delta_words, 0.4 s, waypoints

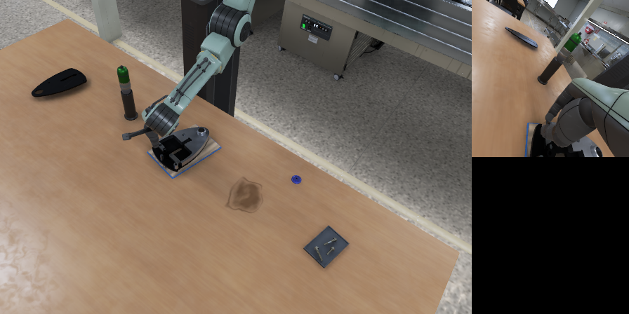R -197 937 825, -2 100 6, -28 -6 96, 1, tips 20 41 148, 21 70 150, 8 53 80, -13 50 71. Base. Camera 998, 6 77 63, 100 -7 0

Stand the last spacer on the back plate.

R left 1 down 3 away 2 close 1t500505498i501495498m500500500r500500500 B500500500
